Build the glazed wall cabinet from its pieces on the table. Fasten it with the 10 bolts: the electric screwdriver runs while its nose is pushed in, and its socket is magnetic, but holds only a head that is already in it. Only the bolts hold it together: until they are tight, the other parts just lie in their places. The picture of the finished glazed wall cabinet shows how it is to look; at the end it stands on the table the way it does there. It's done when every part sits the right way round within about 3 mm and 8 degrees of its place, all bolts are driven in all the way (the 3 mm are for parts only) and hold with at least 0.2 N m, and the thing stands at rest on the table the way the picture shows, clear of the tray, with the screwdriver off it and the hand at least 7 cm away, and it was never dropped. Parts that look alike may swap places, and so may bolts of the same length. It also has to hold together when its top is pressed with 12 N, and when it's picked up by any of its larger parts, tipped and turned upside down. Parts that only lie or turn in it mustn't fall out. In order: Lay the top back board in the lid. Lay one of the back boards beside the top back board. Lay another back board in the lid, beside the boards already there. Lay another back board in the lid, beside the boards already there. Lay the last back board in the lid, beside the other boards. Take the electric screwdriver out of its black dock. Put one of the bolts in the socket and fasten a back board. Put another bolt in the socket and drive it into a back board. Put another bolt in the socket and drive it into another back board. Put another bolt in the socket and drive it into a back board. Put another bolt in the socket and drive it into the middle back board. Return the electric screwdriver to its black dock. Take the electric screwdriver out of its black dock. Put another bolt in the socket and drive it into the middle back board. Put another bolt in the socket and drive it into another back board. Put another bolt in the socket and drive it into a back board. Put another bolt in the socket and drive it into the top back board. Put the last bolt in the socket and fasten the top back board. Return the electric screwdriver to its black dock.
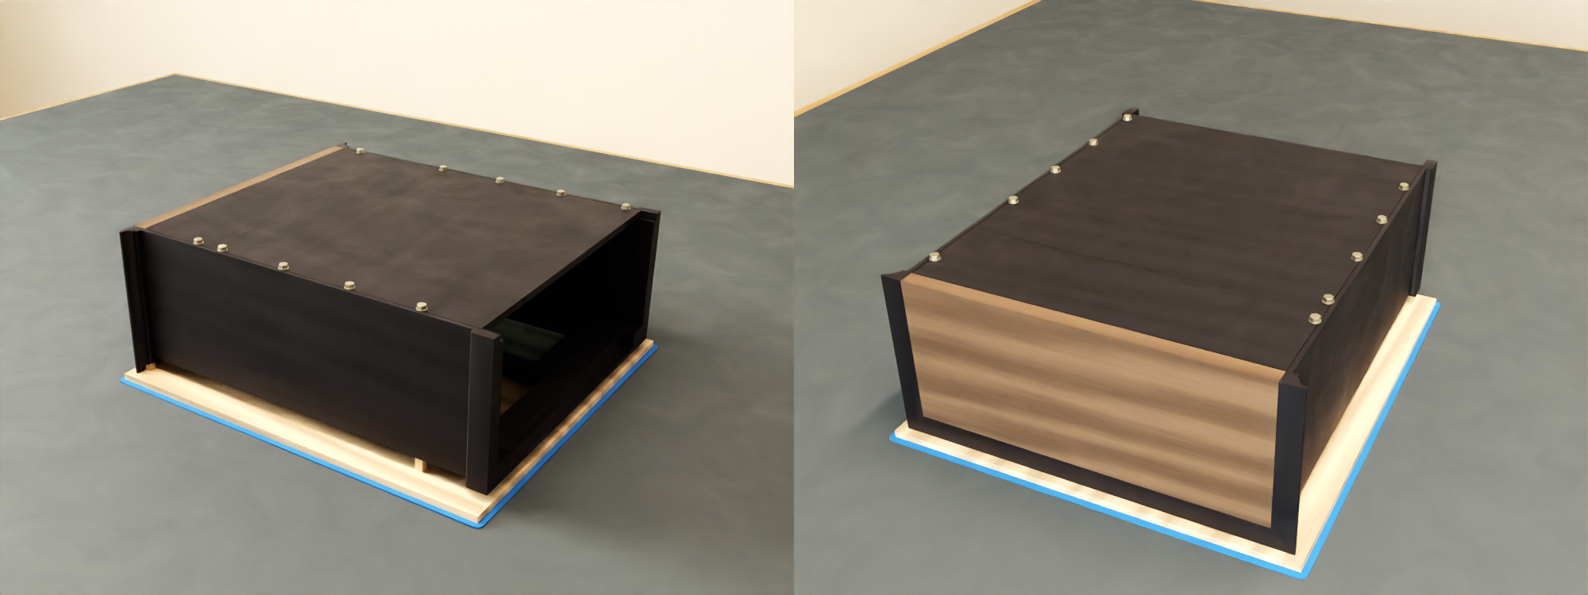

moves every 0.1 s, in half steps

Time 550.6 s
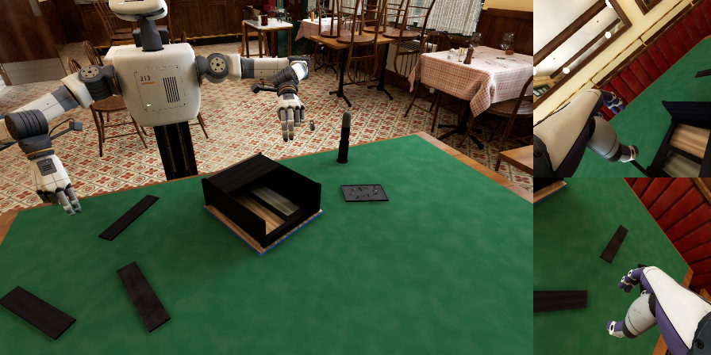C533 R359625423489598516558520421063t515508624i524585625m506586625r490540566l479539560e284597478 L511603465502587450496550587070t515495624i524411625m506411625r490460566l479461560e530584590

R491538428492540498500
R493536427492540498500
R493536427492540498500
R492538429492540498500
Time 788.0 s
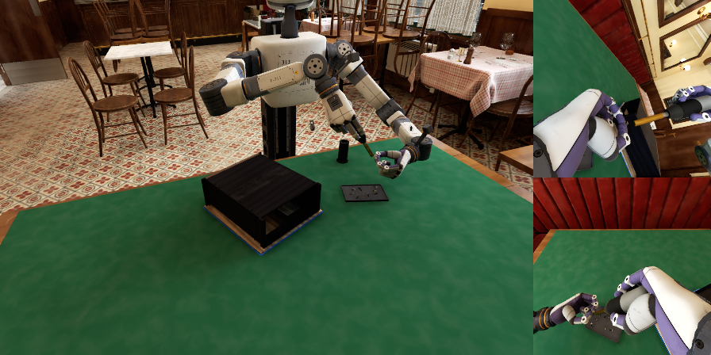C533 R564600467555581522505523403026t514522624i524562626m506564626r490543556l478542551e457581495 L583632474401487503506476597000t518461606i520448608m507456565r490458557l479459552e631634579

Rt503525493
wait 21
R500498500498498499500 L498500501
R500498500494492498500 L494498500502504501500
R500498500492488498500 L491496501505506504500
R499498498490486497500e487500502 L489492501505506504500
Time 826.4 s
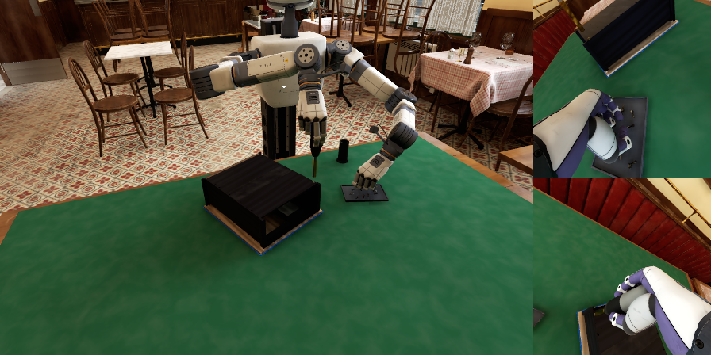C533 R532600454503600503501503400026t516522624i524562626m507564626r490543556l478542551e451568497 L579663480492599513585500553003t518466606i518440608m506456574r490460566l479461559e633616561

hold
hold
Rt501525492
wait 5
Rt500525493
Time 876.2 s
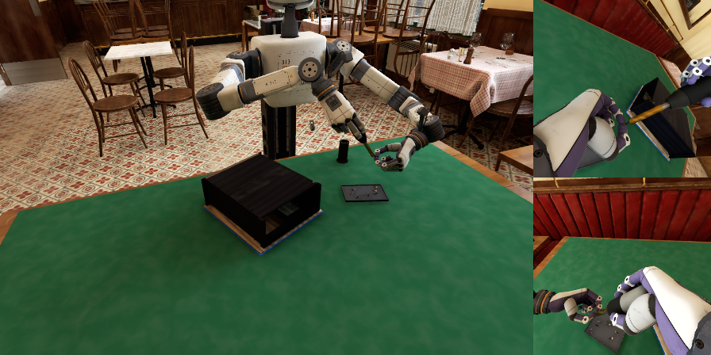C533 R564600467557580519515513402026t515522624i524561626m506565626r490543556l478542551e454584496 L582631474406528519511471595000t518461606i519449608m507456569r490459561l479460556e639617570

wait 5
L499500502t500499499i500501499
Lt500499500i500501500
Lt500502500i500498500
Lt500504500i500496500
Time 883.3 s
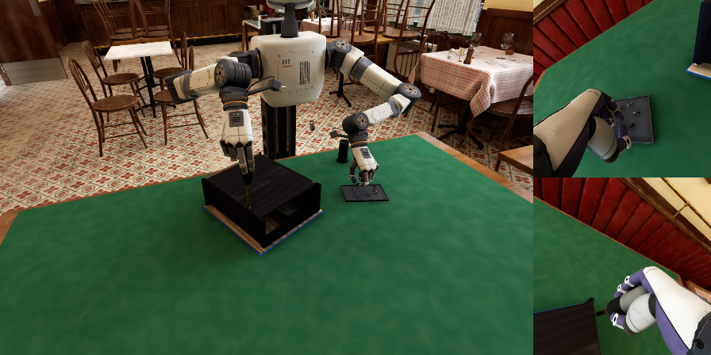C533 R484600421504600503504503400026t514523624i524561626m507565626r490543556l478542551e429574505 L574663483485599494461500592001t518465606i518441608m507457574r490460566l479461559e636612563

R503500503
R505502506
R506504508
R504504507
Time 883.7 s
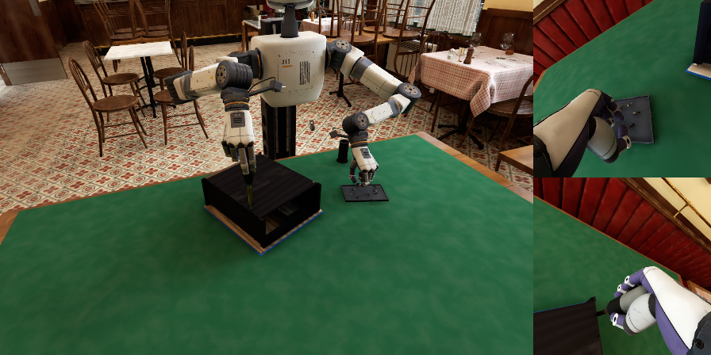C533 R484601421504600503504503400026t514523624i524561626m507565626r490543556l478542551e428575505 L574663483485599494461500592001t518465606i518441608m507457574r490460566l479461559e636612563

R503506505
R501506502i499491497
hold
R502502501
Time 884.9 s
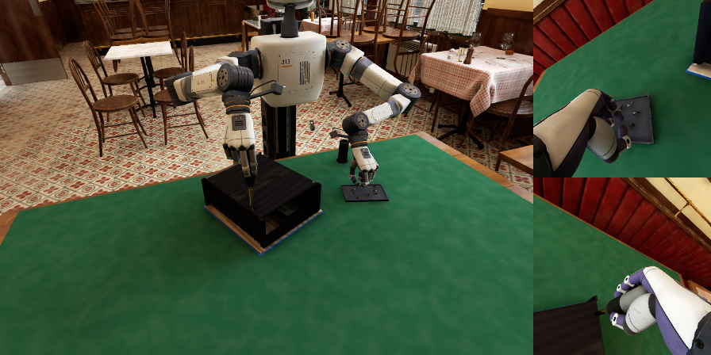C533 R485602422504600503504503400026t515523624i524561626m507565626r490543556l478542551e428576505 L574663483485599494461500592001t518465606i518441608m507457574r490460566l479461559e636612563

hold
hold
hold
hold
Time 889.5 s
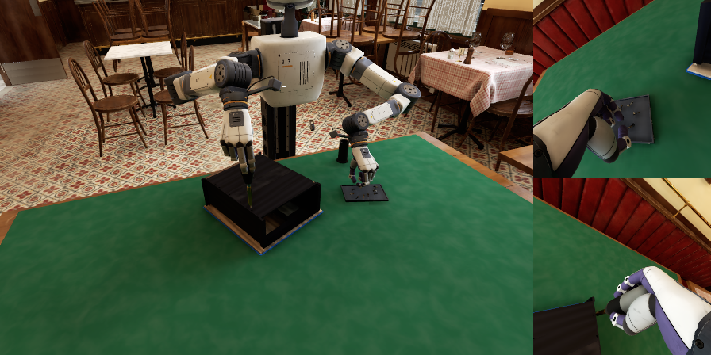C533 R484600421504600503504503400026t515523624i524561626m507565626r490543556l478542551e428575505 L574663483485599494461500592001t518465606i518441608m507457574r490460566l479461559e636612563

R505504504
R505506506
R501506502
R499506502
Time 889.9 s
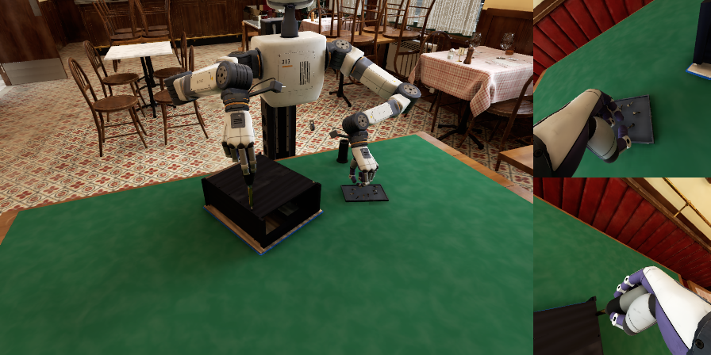C533 R484601422504600503504503400026t515523624i524561626m507565626r490543556l478542551e428575505 L574663483485599494461500592001t518465606i518441608m507457574r490460566l479461559e636612563

R500504500
R500504500
R500502500
R500504500
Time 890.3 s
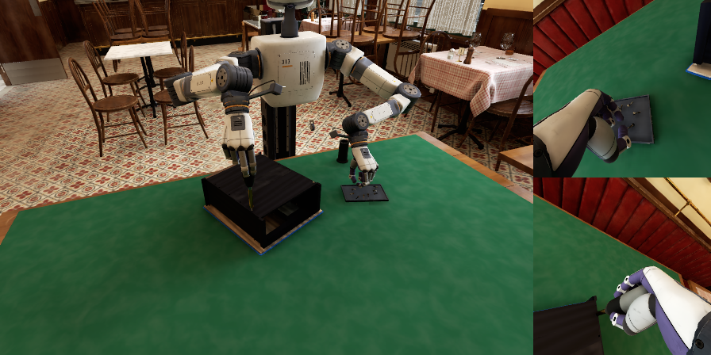C533 R484602421504600503504503400026t515523624i524561626m507565626r490543556l478542551e428576505 L574663483485599494461500592001t518465606i518441608m507457574r490460566l479461559e636612563

R502504501
R502504501
R502504501
R500506500
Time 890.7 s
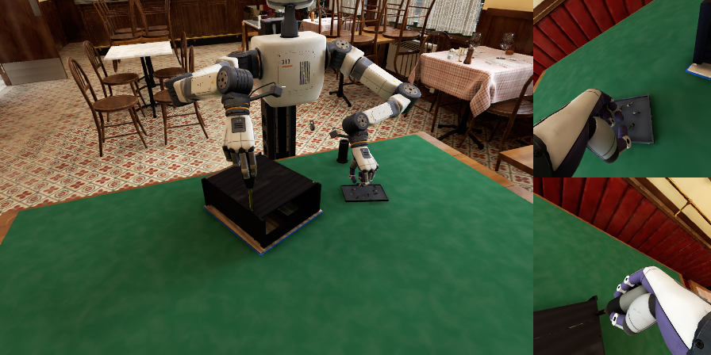C533 R484604421504600503504503400026t515523624i524561626m507565626r490543556l478542551e428576505 L574663483485599494461500592001t518465606i518441608m507457574r490460566l479461559e636612563

R499506502
R500498500
hold
hold
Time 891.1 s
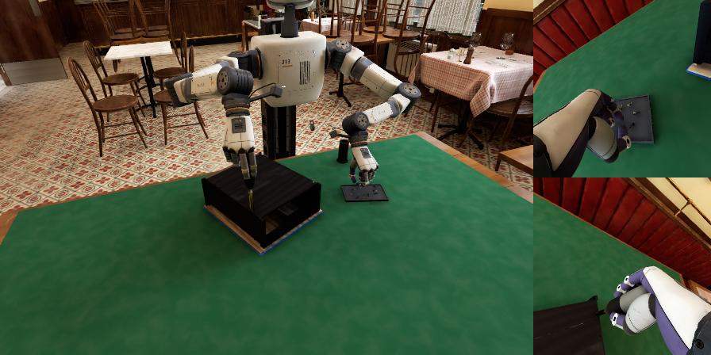C533 R484604421504600503504503400026t515523624i524561626m507565626r490543556l478542551e428577505 L574662483485599494461500592001t518465606i518441608m507457574r490460566l479461559e636612563

hold
R499498502
hold
hold
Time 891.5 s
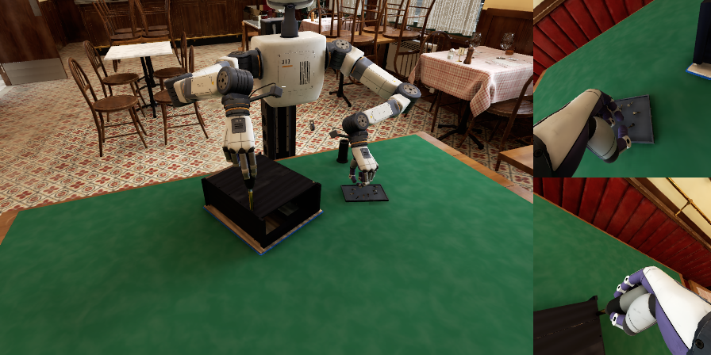C533 R484604421504600503504503400026t515523624i524561626m507565626r490543556l478542551e428577505 L574662483485599494461500592001t518465606i518441608m507457574r490460566l479461559e636612563

hold
hold
Rt503528491i498489496m498485493
R500502500t503531490i497488496m498483493
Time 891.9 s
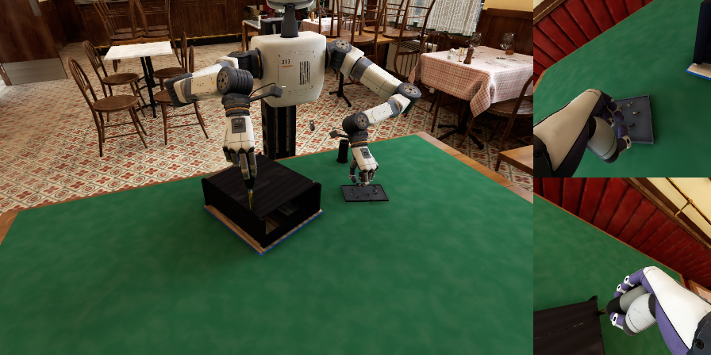C533 R484604421504600503504503400026t515523624i525561626m507565626r490543556l478542551e428577505 L574662483485599494461500592001t518465606i518441608m507457574r490460566l479461559e636612563

R500504500t503531489m499483492
R500508500
R498510499i498487495
hold
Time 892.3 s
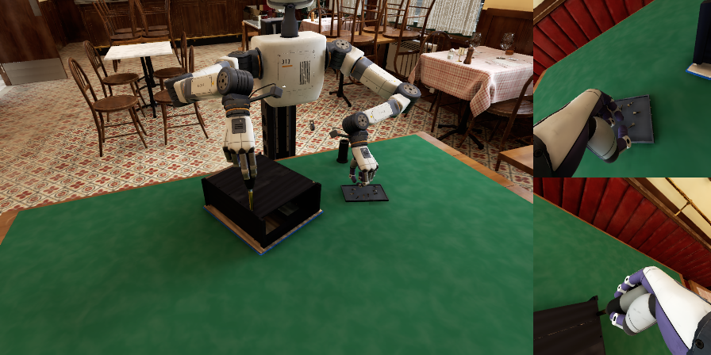C533 R484604422504600502504502400025t515523624i524561626m506564626r490543556l478542551e428577505 L574662483485599493461500592001t518465606i518441608m507457574r490460566l479461559e636612563

R498510499501502502500
R500510500t503532489i498488496
R500510500
R500510500500500500500
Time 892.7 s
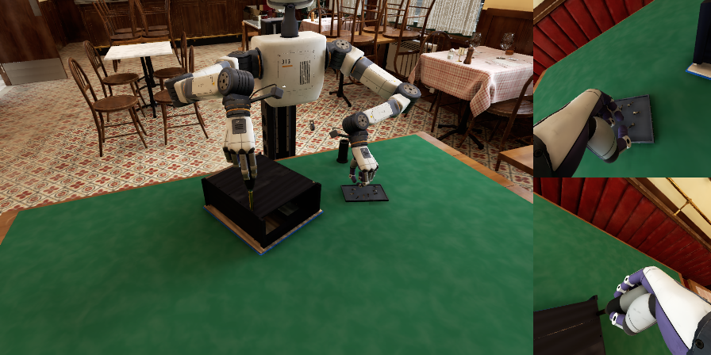C533 R484605422503600503504502400025t516523624i525561625m506564626r490543556l478542551e428577505 L575662483485599493461500592001t518465606i518441608m507457574r490460566l479461559e636612563

R498512499
hold
Rt502532489
R501512498500502500500
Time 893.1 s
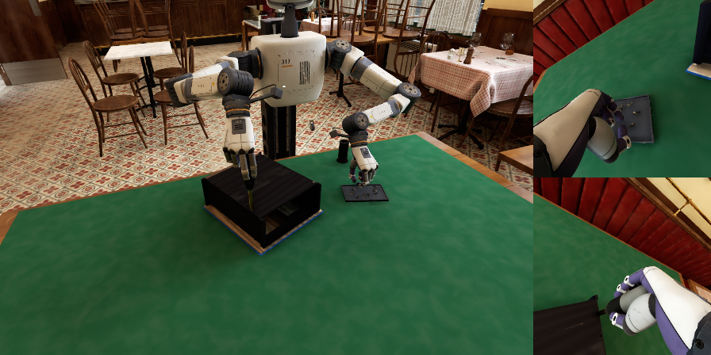C533 R484605422504600502504502400025t516523624i525561625m506564625r490543556l478542551e428577505 L574662483485599493461500592001t518465606i518441608m507457574r490460566l479461559e636612563

hold
R501512498
hold
R501512498
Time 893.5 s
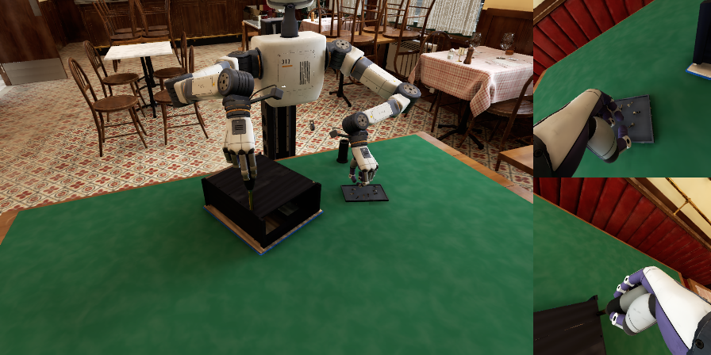C533 R484605422504600502503502400025t515523624i525561625m506564625r490543556l478542551e428577505 L574662483485599493461500592001t518465606i518441608m507457574r490460566l479461559e636612563

hold
R500512500
R500512500502502501500
hold
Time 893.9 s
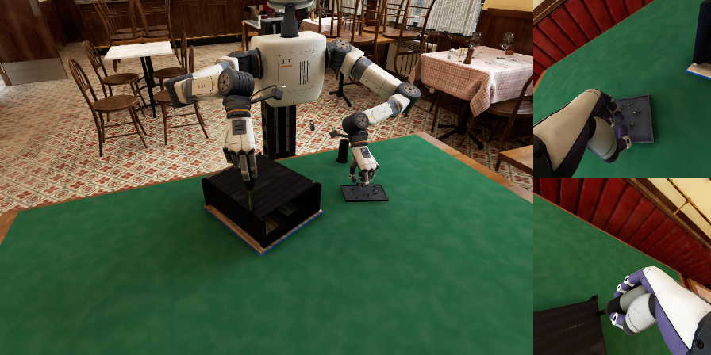C533 R484605422504600502502502400025t515523624i525561625m506564625r490543556l478542551e428577505 L574662483485599493461500592001t518465606i518441608m507457574r490460566l479461559e636612563

R498512499
hold
R498512499
hold
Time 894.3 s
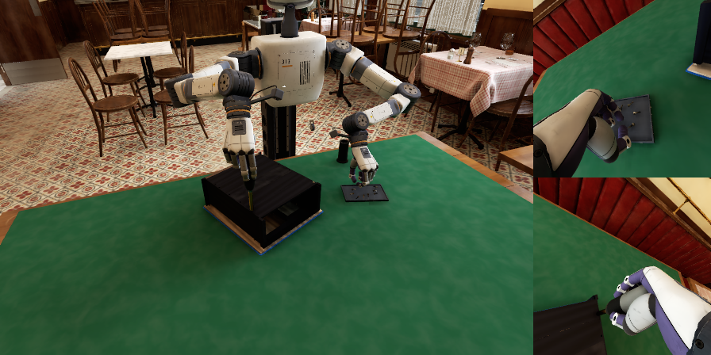C533 R484606422504600502502502400025t515523624i525561625m506564625r490543556l478542551e428577505 L574662483485599493461500592001t518465606i518441608m507457574r490460566l479461559e636612563

R499514498
hold
R501512498500502500500
Rt502532489m499484493
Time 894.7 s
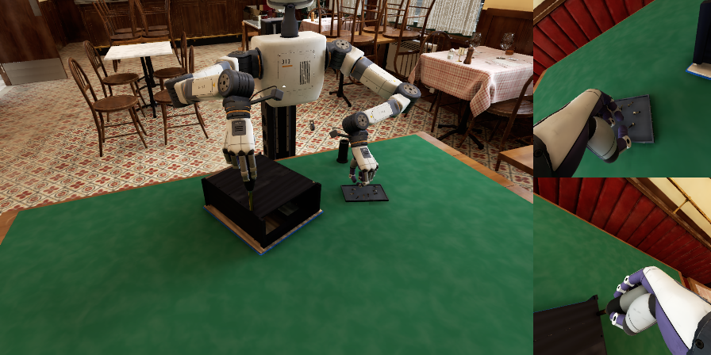C533 R484606422504600502502502400025t515523624i525561625m506564625r490543556l478542551e428578505 L574662483485599493461500592001t518465606i518441608m507457574r490460566l479461559e636612563

R500512500
R500514500
hold
hold
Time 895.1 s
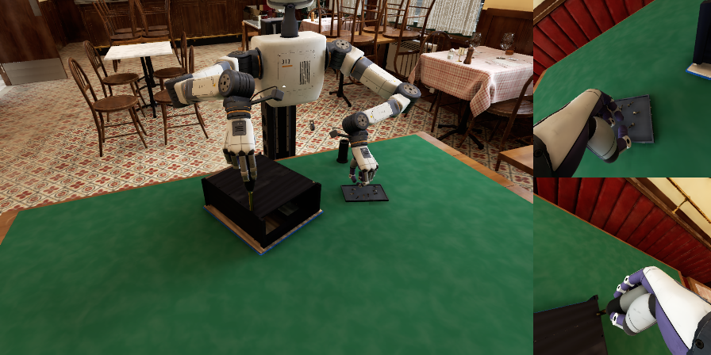C533 R484606422504600502501502400025t515523624i525561625m506564625r490543556l478542551e428578505 L574662483485599493461500592001t518465606i518441608m507457574r490460566l479461559e636612563

hold
hold
R499512498502502501500
hold
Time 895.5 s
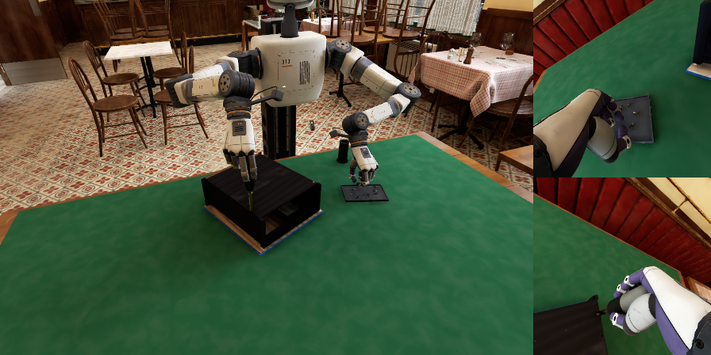C533 R484606422504600502501502400025t515523624i525561625m506564625r490543556l478542551e428578505 L574662483485599493461500592001t518465606i518441608m507457574r490460566l479461559e636612563

R501514498
hold
hold
hold
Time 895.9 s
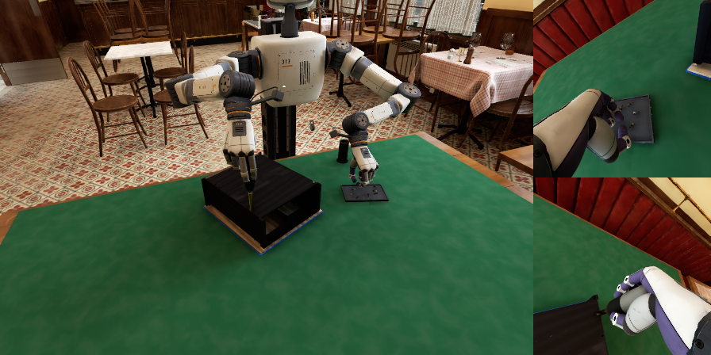C533 R484606422504600503500503400025t515523624i525561625m506564625r490543556l478542551e428578505 L574662483485599493461500592001t518465606i518441608m507457574r490460566l479461559e636612563

Rt502531489
hold
R499500498500500500500t509532489i497491496m499482492
hold
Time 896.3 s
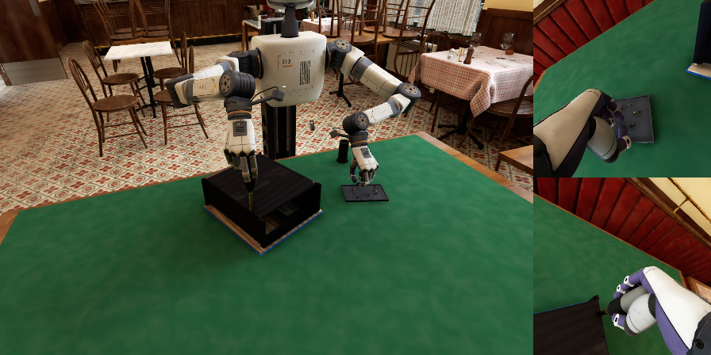C533 R485606422504600503501502400025t512523624i524560625m507565626r490543556l478542551e428578505 L575662483485599493461500592001t518465606i518441608m507457574r490460566l479461559e636612563

Ri497489496
hold
hold
Rt506532489
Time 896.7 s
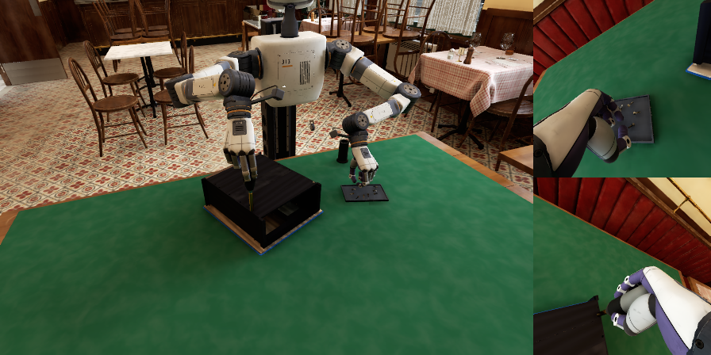C533 R485606422504600503501503400025t513523624i524561625m508565626r490543556l478542551e428578505 L574662483485599493461500592001t518465606i518441608m507457574r490460566l479461559e636612563

hold
hold
Rt506532489
hold
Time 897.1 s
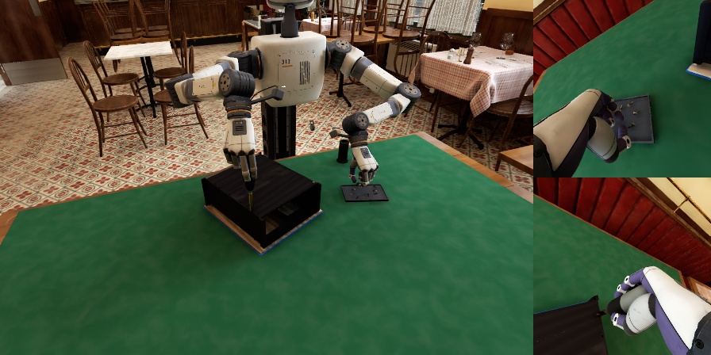C533 R485606422504600503501502400025t513523624i524561625m508565626r490543556l478542551e428578505 L574662483485599493461500592001t518465606i518441608m507457574r490460566l479461559e636612563

Rt506532489
Rt506532489
hold
Rt506532489
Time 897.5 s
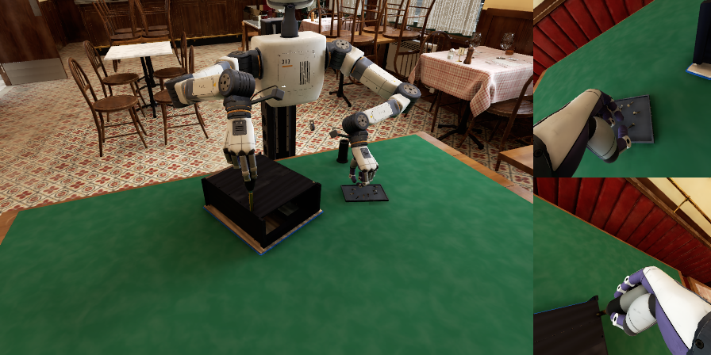C533 R485606422504600502501502400025t514523624i524561625m508565625r490543556l478542551e428577505 L574662483485599493461500592001t518465606i518441608m507457574r490460566l479461559e636612563

hold
hold
R500504500t506530490i498489496m498484493
R500500500t505529491
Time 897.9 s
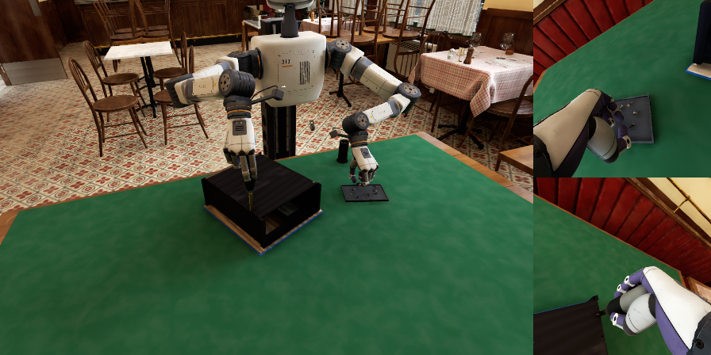C533 R485606421504600502501502400025t515523624i524561625m507565625r490543556l478542551e428577505 L574662483485599493461500592001t518465606i518441608m507457574r490460566l479461559e636612563

R500496500t505528492i498490497m498485494
R500492500t504527492
R502488501
R502480501t502526492m500486494
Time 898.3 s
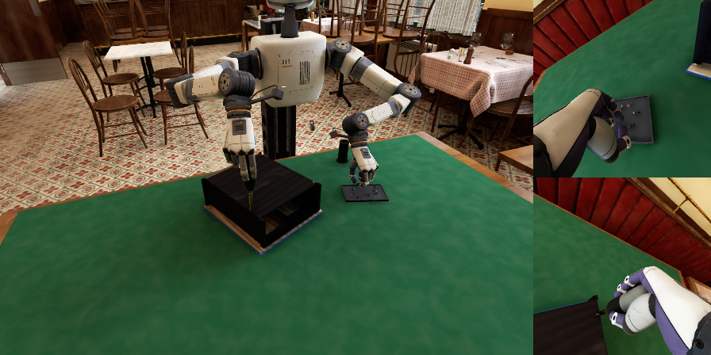C533 R485605421504600503501503400025t517523624i524562626m505564626r490543556l478542551e428577505 L574663483485599494461500592001t518465606i518441608m507457574r490460566l479461559e636612563

R502472501t502525492
R499466502
R499478504t501525492
hold
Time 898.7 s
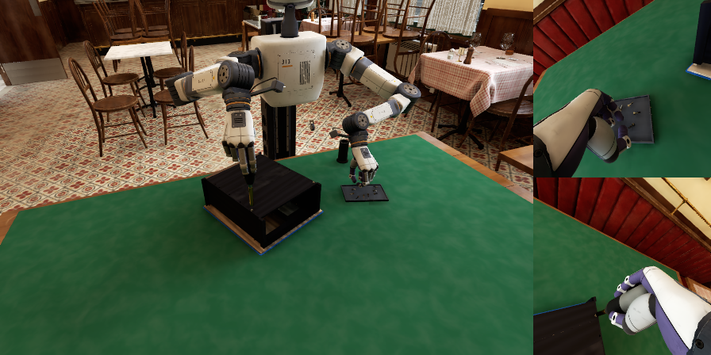C533 R485600422504600502501502400025t517523624i524562626m506564626r490543556l478542551e429575505 L574662483485599493461500592001t518465606i518441608m507457574r490460566l479461559e636612563

R500498500
Rt500525492
hold
hold
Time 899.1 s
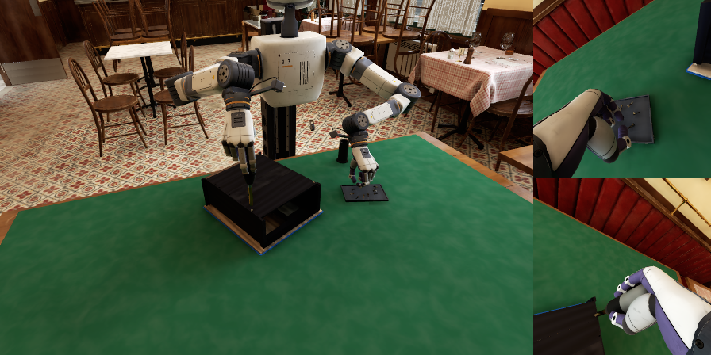C533 R485600421504600503501503400025t517523624i524562626m506565626r490543556l478542551e429575505 L574662483485599494461500592001t518465606i518441608m507457574r490460566l479461559e636612563

hold
Rt500524492
hold
hold
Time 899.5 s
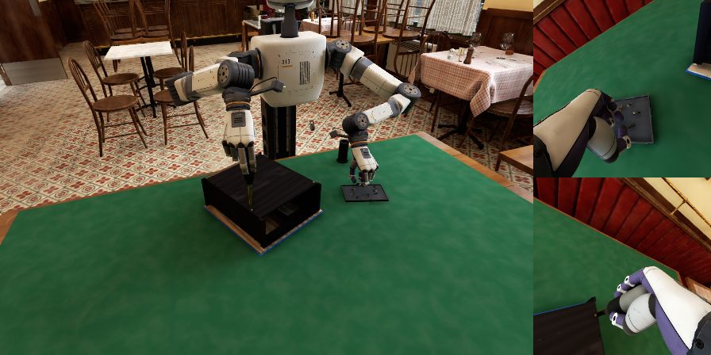C533 R485600421504600503501503400026t516523624i524562626m506564626r490543556l478542551e429575505 L574663483485599494461500592001t518465606i518441608m507457574r490460566l479461559e636612563

hold
Rt500525492i498490496
hold
Rt500525493i498490497
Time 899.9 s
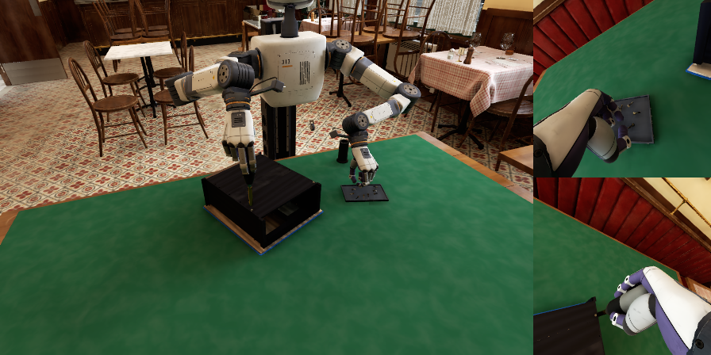C533 R485600421504600503501503400026t515523624i524561625m506565626r490543556l478542551e429575505 L574663483485599494461500592001t518465606i518441608m507457574r490460566l479461559e636612563

hold
hold
hold
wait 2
Rt500525492
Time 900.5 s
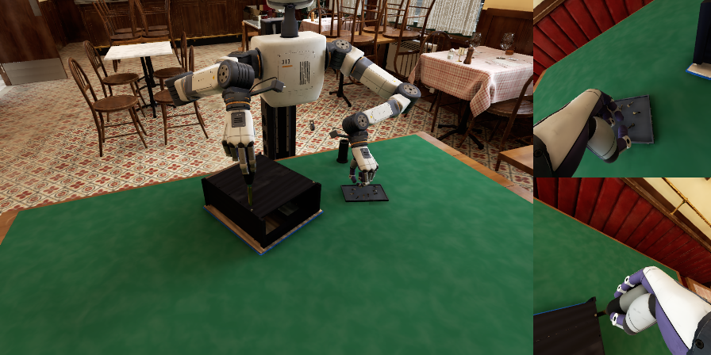C533 R485600421504600503501503400026t515523624i524561626m506565626r490543556l478542551e429575505 L574663483485599494461500592001t518465606i518441608m507457574r490460566l479461559e636612563

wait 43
Ri498490496
hold
hold
Rt500525493
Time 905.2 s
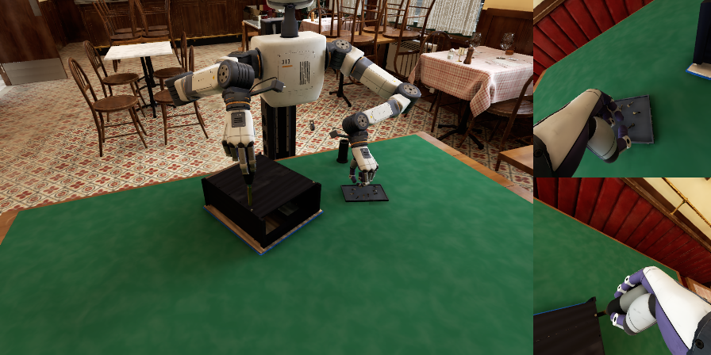C533 R485600421504600503501503400026t514523624i523561625m506565626r490543556l478542551e429575505 L574663483485599494461500592001t518465606i518441608m507457574r490460566l479461559e636612563

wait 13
Rt501525492
Ri499491497
hold
L500502500
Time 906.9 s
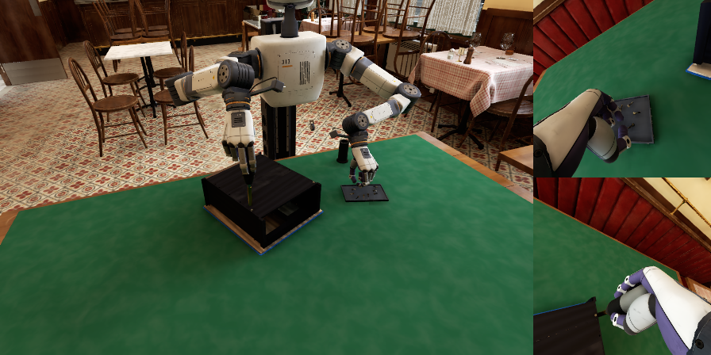C533 R485600421504600503501503400026t514523624i524561625m506565626r490543556l478542551e429575505 L574663483485599494461500592001t518465606i518441608m507457574r490460566l479461559e636612563

L498504499500498500500
L496508499
L494510498500498500500
L494510498500498500500
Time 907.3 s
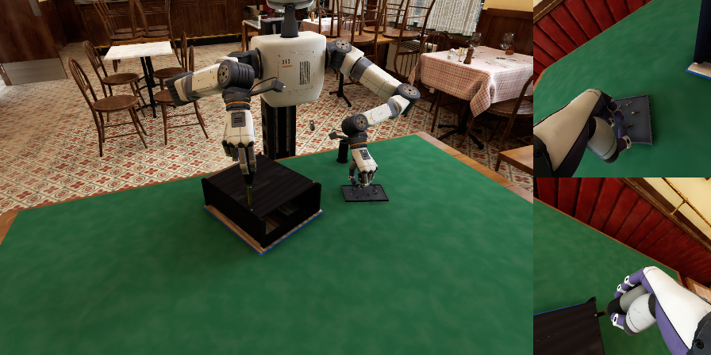C533 R485600421504600503501503400026t514523624i524561625m506565626r490543556l478542551e429575505 L574664483485599494460500592001t518465606i518441608m507457574r490460566l479461559e636613562

Rt502525493 L494508498500496500500
L496508499
L498510499
Rm500486494 L500512500
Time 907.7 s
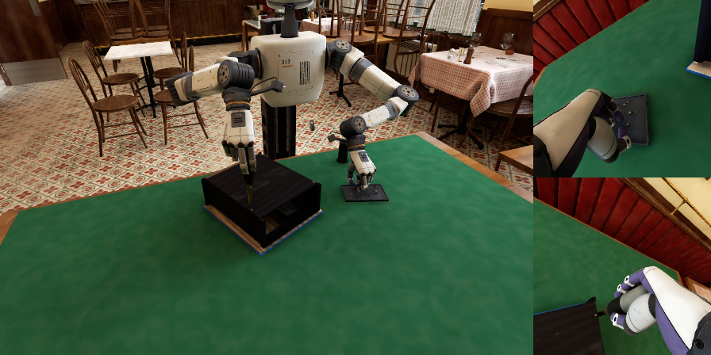C533 R485600421504600503501503400026t514523624i524561625m506565626r490543556l478542551e429575505 L573666482485599493458500591001t518465606i518441608m507457574r490460566l479461559e634614562

L500512500
L500510500
L499508502
L499506502
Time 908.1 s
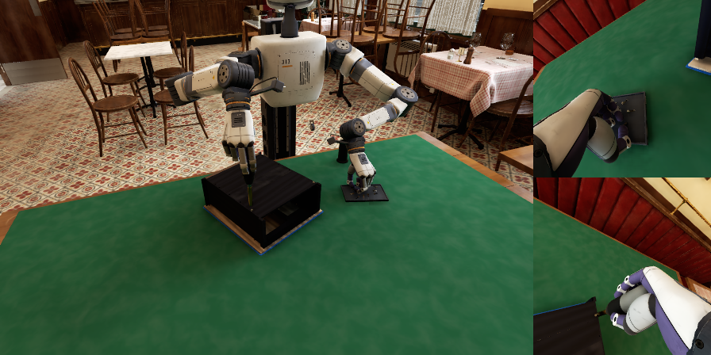C533 R485600421504600503501503400026t514523624i524561625m506565626r490543556l478542551e429575505 L573668482486599493458500591001t518465606i518441608m507457574r490460566l479461559e634615562

L500506500
L500506500
L500508500
L500500500
